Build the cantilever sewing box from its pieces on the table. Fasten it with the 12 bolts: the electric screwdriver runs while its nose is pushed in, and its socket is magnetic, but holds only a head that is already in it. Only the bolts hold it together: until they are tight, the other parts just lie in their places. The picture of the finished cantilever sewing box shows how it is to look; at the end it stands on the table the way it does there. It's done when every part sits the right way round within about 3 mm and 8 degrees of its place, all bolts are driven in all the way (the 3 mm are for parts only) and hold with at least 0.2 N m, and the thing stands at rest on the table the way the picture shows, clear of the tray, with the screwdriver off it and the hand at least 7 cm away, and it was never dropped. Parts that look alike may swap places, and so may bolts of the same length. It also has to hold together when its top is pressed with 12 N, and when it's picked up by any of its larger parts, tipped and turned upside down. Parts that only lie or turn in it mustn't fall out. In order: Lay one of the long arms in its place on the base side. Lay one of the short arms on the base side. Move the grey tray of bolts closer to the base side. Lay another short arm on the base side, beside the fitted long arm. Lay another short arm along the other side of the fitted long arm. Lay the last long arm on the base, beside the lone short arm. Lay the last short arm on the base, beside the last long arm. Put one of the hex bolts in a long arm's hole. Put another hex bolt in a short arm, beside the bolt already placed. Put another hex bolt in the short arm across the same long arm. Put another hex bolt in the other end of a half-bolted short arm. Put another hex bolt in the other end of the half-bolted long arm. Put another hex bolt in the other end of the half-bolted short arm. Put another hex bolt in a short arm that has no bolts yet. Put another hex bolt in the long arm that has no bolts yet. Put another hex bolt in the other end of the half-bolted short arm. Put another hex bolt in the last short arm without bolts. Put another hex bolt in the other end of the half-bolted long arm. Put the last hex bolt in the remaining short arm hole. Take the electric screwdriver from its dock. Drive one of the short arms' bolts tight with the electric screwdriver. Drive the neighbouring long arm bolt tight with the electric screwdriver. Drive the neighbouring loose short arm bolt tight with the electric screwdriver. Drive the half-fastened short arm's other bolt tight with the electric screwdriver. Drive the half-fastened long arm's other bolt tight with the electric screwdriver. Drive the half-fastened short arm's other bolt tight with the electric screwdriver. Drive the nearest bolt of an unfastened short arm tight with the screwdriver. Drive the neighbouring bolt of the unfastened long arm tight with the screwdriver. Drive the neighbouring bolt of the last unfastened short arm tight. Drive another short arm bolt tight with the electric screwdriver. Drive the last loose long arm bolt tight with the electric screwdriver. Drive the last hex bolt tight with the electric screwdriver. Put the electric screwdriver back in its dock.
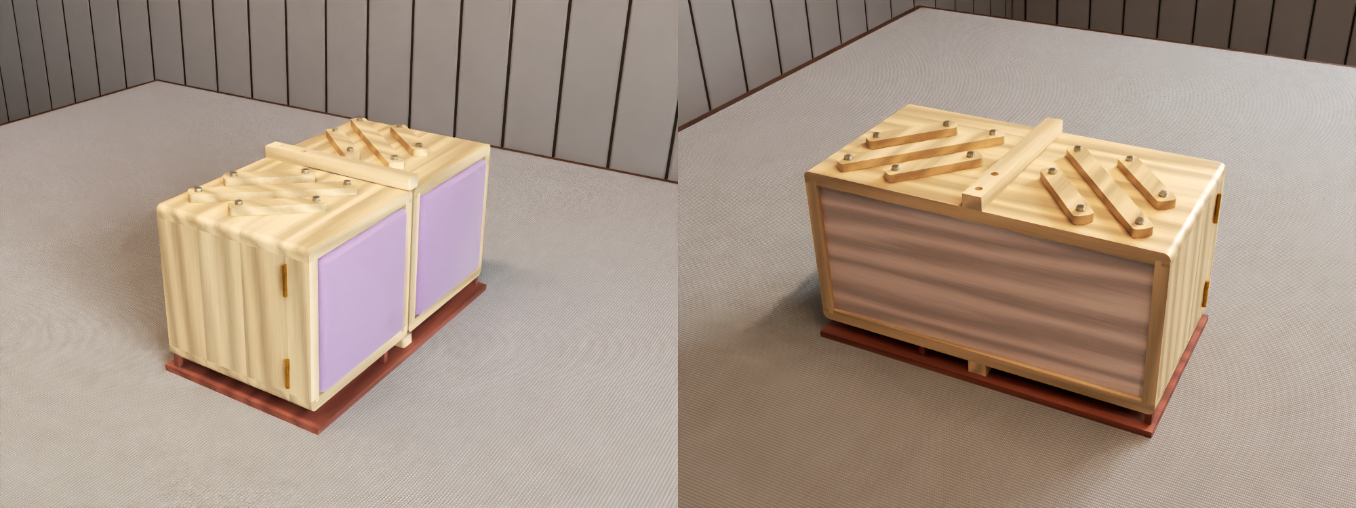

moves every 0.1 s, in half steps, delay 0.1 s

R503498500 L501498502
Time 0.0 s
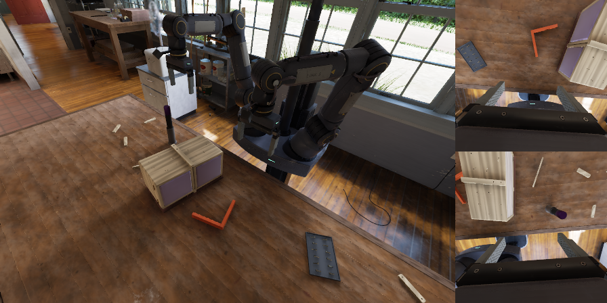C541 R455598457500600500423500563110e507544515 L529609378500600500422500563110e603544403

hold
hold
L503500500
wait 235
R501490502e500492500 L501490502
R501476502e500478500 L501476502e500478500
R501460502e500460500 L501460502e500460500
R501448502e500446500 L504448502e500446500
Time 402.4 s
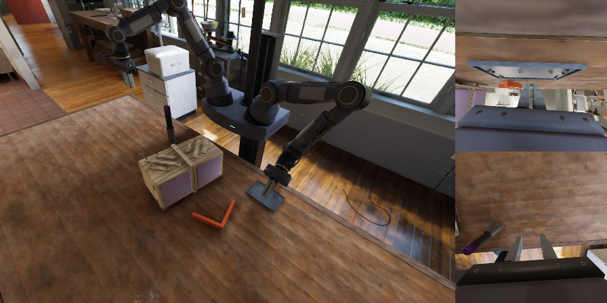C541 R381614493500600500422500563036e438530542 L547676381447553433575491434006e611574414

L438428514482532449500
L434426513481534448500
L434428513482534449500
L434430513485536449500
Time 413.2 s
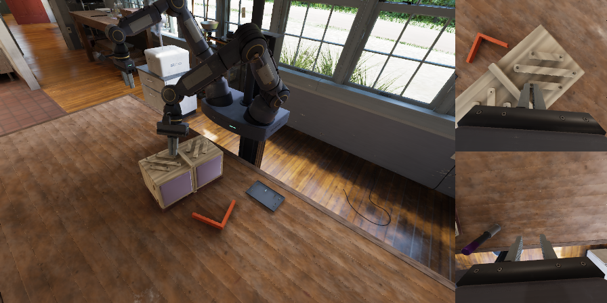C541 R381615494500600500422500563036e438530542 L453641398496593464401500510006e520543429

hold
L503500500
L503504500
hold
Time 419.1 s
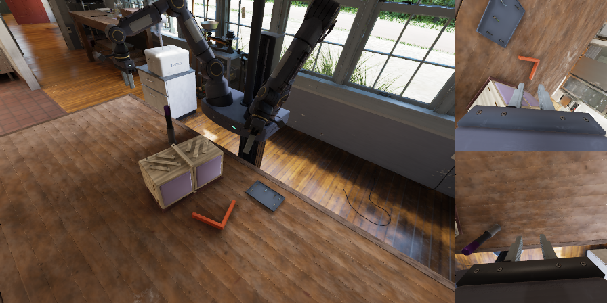C541 R381615493500600500422500563036e438530541 L526633397467573441498437423028e580523454

L538524498505478527500
L544534499506474532500
L550546499509472537500e477526414
L551562500511468546500
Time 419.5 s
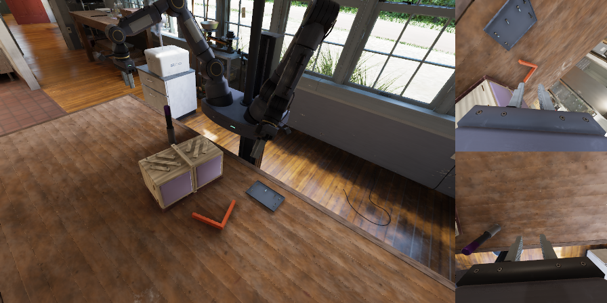C541 R381615493500600500422500563036e438530542 L536640396462568437528443422028e576526444

L551578503512466550500
L549590505515466553500
L552594505516466555500
L551594506516466555500
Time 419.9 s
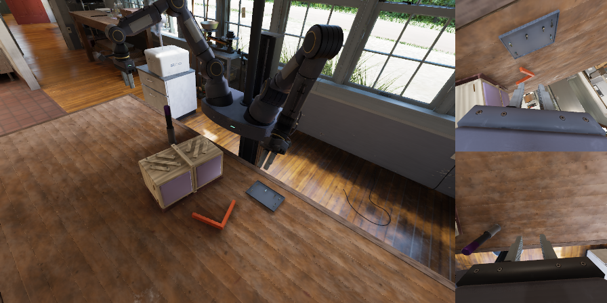C541 R381615493500600500422500563036e438530542 L545654396456561434558463427028e576542418

L545590506515470551500
L535578504513476539500
L523556501507486523500
L508534501504494510500
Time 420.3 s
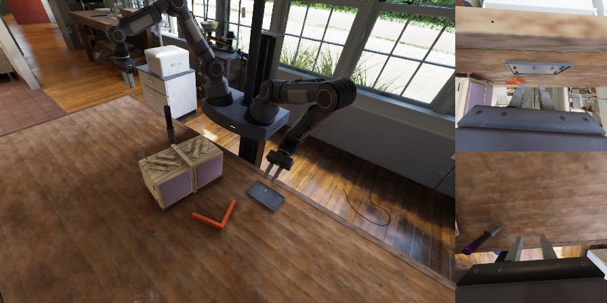C541 R381614493500600500422500563036e438530542 L555674397450551430580497441028e594577401

L503514500
L501502502
hold
hold
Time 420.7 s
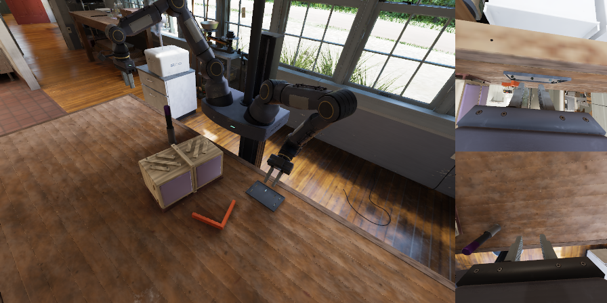C541 R381615493500600500422500563036e438530542 L555677397450550430581500442028e594579401

hold
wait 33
L500500500500502500485
L499500496500508500500
L495502491500514500500
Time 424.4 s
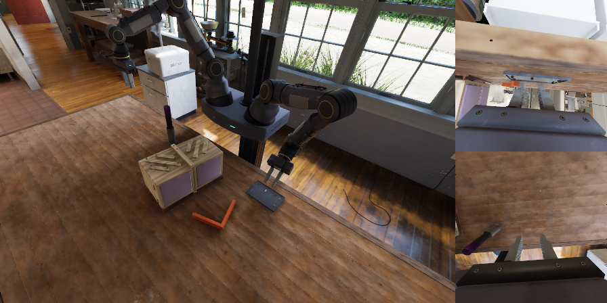C541 R381615493500600500422500563036e438530542 L555677396448551431580500440022e594578401

L494502490500518500500
L494504490500518500500
L495506491500514500500
L494508490498510501500
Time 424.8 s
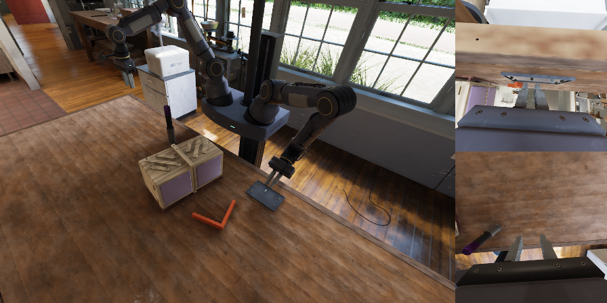C541 R381615493500600500422500563036e438530542 L554678394441551437572499431013e592576401

L493510492
L493510492
L495512497
L496510498
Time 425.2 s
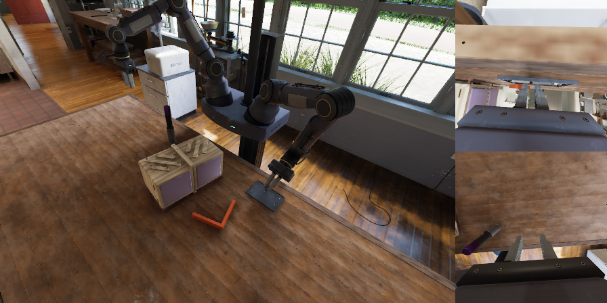C541 R381615493500600500422500563036e438530542 L552681392439550439571500429013e592578400

L499506498
hold
hold
L501500502502500499487
hold
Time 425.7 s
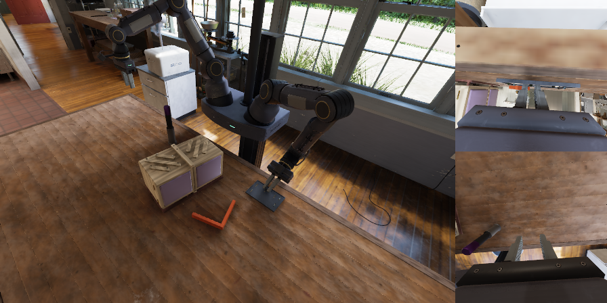C541 R381615493500600500422500563036e438530542 L552681392439550438571500429013e591579400

hold
hold
hold
L501500502
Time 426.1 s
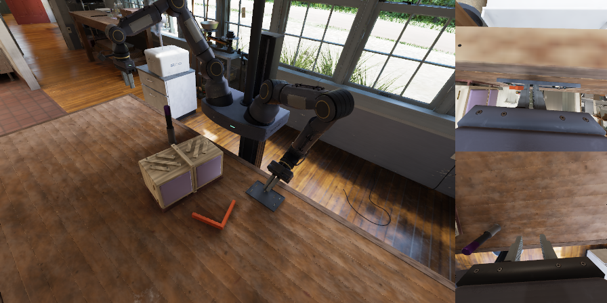C541 R381615493500600500422500563036e438530542 L552681392439550439571500429006e591579400

hold
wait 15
L498490501497502497500
L494476502496504493500
L481458503491510481500
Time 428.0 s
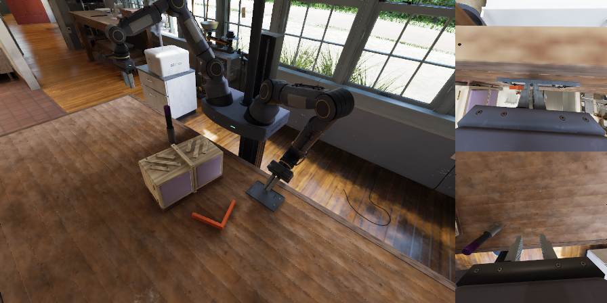C541 R381615493500600500422500563036e438530542 L551679392440551439570497429006e590576400

L464442508484518466500
L451434511479524458500
L442430513476530452500e418394537
L440430513478532450500
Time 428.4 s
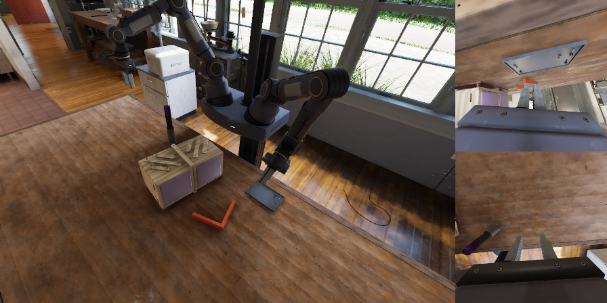C541 R381615493500600500422500563036e438530542 L544669393445558440557474422006e582563403

L440430513478534450500
L441432515479536452500
L442432513480536451500
L445434514483536454500
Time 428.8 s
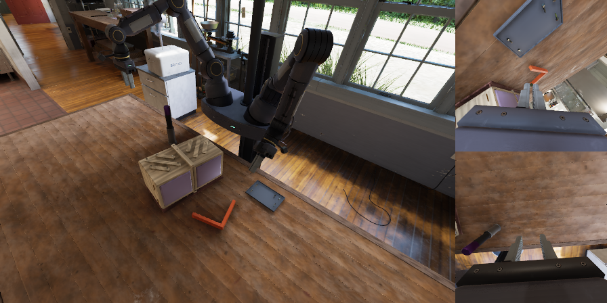C541 R381615493500600500422500563036e438530542 L530653396454568443517444419006e565535424

L451440514486534459500
L457448514488530462500
L458456510491528468500
L461466510492526473500
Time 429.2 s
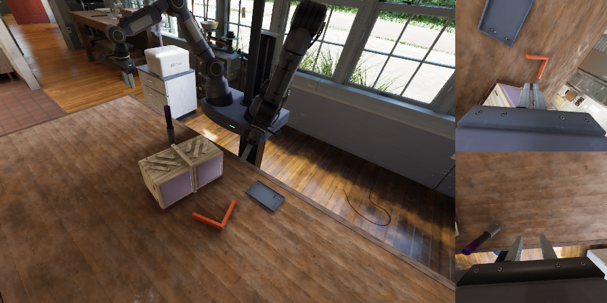C541 R381615493500600500422500563036e438530542 L521643398461575446487438423006e565525440

L465472509493524474500
L464472508493524474500
L463474509494524476500
L464478510494526476500
